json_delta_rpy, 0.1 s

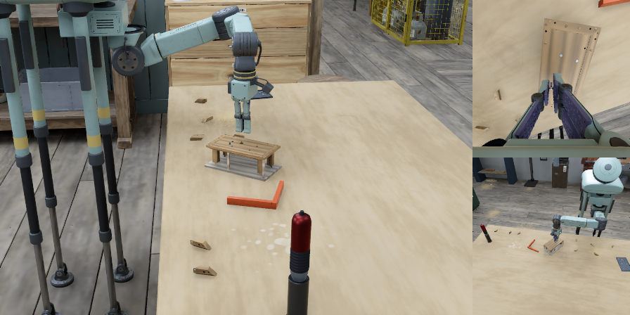R 587 -382 122, 0 1 -100, -45 -89 -1, 6. Base. Camera 429 -2030 760, 7 91 -41, 100 -8 0

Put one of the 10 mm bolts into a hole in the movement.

{"arm": {"position": {"x": -3.8, "y": -19.6, "z": -1.2}, "rotation": {"roll": 0.0, "pitch": 0.0, "yaw": -3.2}, "grip": 0.04}}
